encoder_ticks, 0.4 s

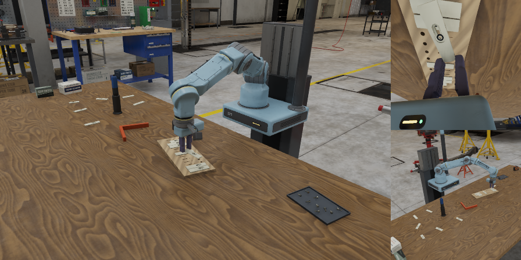R joints -31 66 -28 47 0 86 72, 710 246 76, 0 -3 -100, 100 6 -1, 19. Torso joints 455. Base. Camera 1269 994 551, -58 -71 -40, -78 63 0
1696,2803,1726,2583,2054,3022,2862,19,455,0,0,2048

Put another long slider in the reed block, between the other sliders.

1712,2801,1770,2579,2017,3005,2691,13,455,0,0,2048
